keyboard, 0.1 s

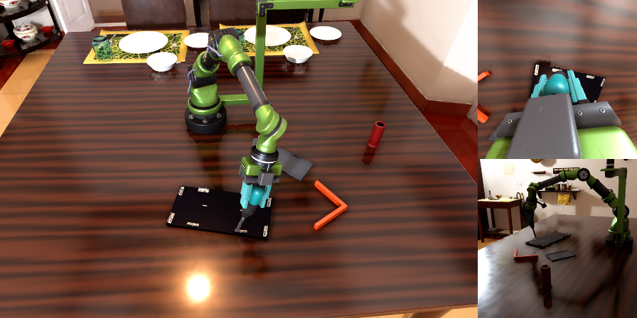R 36 707 557, -18 94 -30, -93 -26 -24, 40. Camera 865, 0 70 71, 100 0 0

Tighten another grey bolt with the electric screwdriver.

> a1 x10
